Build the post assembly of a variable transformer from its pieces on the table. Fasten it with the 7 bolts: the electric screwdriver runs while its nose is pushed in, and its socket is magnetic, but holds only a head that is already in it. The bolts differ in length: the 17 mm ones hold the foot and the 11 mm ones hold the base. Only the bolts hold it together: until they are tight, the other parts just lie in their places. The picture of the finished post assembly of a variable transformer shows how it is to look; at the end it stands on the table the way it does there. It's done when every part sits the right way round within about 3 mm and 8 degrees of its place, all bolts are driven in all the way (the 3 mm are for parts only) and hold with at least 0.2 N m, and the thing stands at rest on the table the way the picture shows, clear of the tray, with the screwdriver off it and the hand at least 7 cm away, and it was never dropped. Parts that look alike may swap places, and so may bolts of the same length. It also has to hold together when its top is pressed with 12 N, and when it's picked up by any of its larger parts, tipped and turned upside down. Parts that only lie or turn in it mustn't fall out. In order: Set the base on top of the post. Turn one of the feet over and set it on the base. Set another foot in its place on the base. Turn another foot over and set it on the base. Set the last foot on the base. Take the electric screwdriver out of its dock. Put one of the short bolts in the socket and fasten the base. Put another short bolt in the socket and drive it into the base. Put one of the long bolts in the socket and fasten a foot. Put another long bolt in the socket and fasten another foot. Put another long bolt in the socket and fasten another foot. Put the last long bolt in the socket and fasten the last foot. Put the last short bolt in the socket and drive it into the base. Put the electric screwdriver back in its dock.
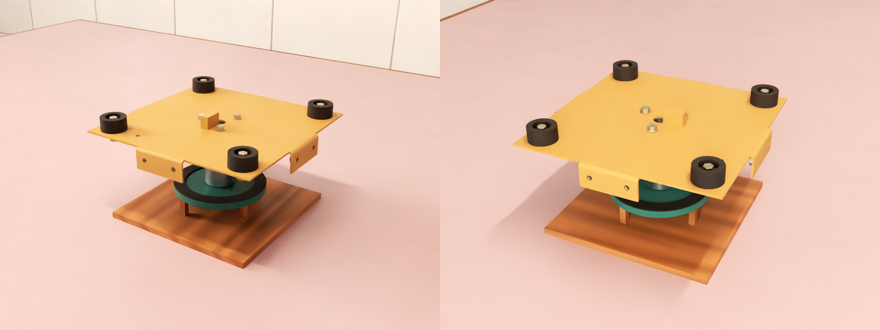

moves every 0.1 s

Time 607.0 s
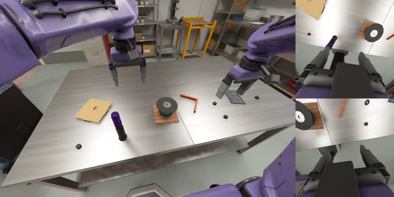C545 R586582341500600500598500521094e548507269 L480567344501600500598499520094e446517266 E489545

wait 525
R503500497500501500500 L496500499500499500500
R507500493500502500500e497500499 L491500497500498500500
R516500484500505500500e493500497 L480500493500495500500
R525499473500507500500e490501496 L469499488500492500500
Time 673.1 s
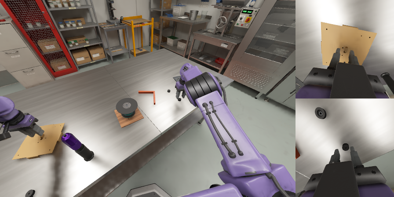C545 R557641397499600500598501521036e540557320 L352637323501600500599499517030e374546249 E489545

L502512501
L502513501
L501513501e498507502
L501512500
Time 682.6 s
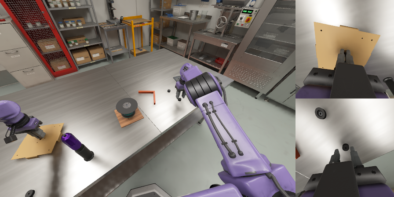C545 R557641397499600500598501521036e541557320 L353642323501600500599499517007e374549251 E489545

L509464504500502501500
L520453508500506500500
L533450512500510500500e510479496
L544454516500514500500
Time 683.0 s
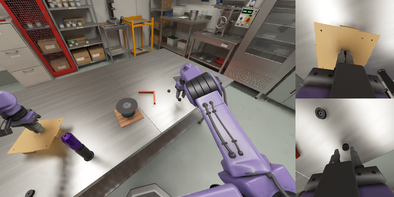C545 R557641397499600500598501521036e540557320 L359630326500600501599500511007e376543249 E489545

L553461519500516500500
L559468521500518500500
L563474523500519500500
L565479523500520500500e518488520
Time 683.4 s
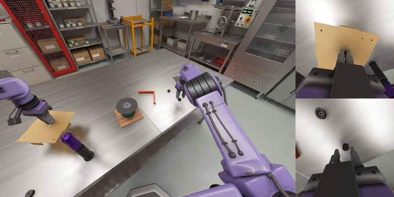C545 R557641397499600500598501521036e540557320 L376620332500600501600500492007e381537251 E489545

L566483523499520500500
L567486523499521500500
L567487523500521500500
L568489523500521499500
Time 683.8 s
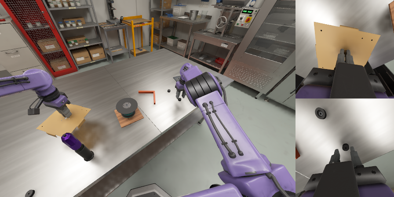C545 R557641397499600500598501521036e540557320 L397616339500600500595500470007e388534259 E489545

L568490523500520499500e524497527
L567492523500520499500
L567494523500520500500
L567496523500521500500
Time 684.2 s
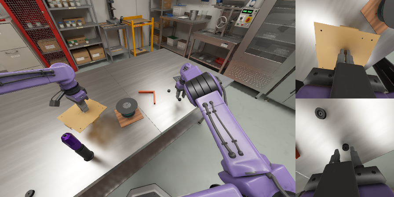C545 R557641397499600500598501521036e540557320 L417614347500600500587500450007e396533267 E489545

L568498523500521500500
L568499523500521500500e533508532
L567501524501521500500
L566503525501520500500
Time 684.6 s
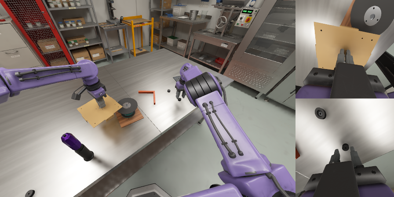C545 R557641397499600500598501521036e540557320 L438615354500600500573500432007e406535278 E489545

L566505525501520499500
L565506525500520499500
L563507523500519500500
L556509520500517500500
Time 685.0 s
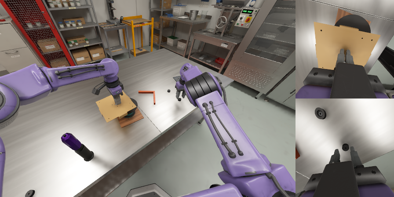C545 R557641397499600500598501521036e540557320 L458617361500600499557499418007e419540287 E489545

L546510516501514500500
L533510512501510500500
L521509508501506500500e514515509
L511506504
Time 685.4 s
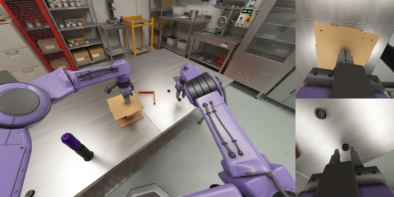C545 R556641397499600500598501521036e540557320 L468621365501600500548499412007e428546292 E489545

L504503502
L501501500500501500500
L500499500
hold
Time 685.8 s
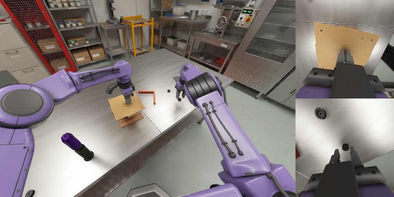C545 R557641397499600500598501521036e540557320 L469622365501600500547499412007e429548293 E489545

hold
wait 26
L501500499500499501500
L502502499
L502503499
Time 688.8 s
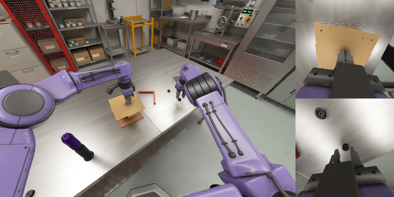C545 R557641397499600500598501521036e540557320 L469622365500600500548500412007e429548293 E489545

L501504499
L500503500
L500503500
L500502500
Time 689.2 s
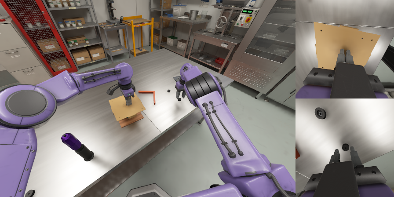C545 R557641397499600500598501521036e540557320 L470624365500600500548500412007e430549294 E489545

L500502499
L500502499
hold
L500501499
L500501499
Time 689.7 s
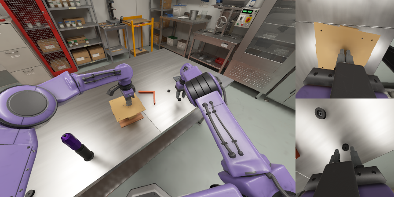C545 R557641397499600500598501521036e540557320 L470625365500600500548499412007e430549294 E489545

hold
L500498499
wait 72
R501502500
R501505500
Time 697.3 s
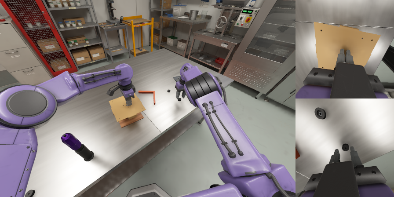C545 R557641397499600500598501521036e540557320 L470625365500600500548500412007e430549294 E489545

R502509501
R502512501
R501513501
R501512500
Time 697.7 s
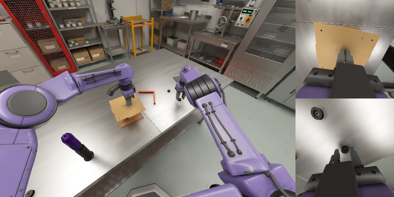C545 R557645397499600500598501521036e541560320 L470625365500600500548500412007e430549294 E489545

R500508499
hold
R500502499
R500500500500500500464
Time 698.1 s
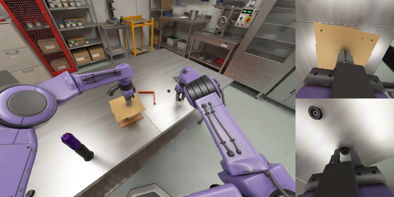C545 R557647397499600500598501521035e541561321 L470625365500600500548500412007e430549294 E489545

hold
hold
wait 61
L500500499500500500523
hold
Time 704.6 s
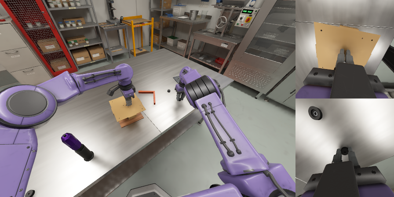C545 R557647397499600500598501521024e541561321 L470625365500600500548500412019e430549294 E489545

R500499499 L499500499
R500495499 L499495500
R500489500 L499488500500499500500
R504481498500501500500 L496478498
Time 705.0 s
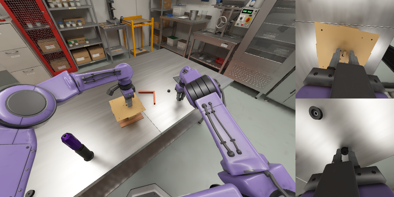C545 R557646397499600500598501521024e541560321 L469624365500600500548500412030e429548293 E489545

R511476494500502500500 L490471495500497500500
R527475487500505500500 L473471490500494500500
R542479479500507500500 L456476485500491500500
R554485473500509500500e509475493 L443484481500488500500
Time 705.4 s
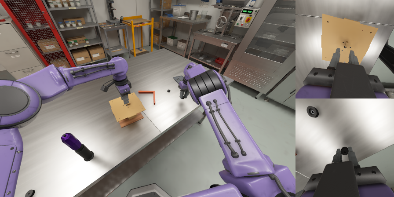C545 R563639394499600500599501517024e542553319 L463615363500600500552500415030e425542290 E489545

R560491468500510500500 L438492479500487500500e454481475
R563496467500511499500 L442498480500488500500
R563499467500511499500 L450502483499490500500
R561501469499511499500 L463504487499493500500
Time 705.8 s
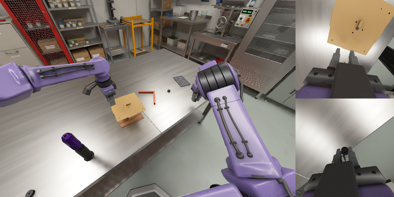C545 R582637385499600500600501506024e547547317 L445614357500600501563500422030e412537283 E489545

R558502471499510500500 L475504490499495500500
R551502474500509500500 L485502494
R543503477500508500500 L492501497500498500500
R531503483500506500500
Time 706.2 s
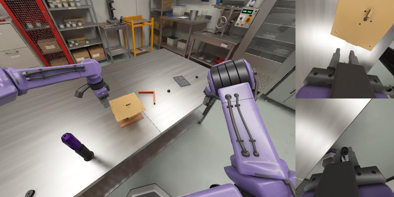C545 R598637377499600500600501496024e554544317 L439614355501600500566500425030e407536280 E489545

R522502488
R513501493
hold
hold
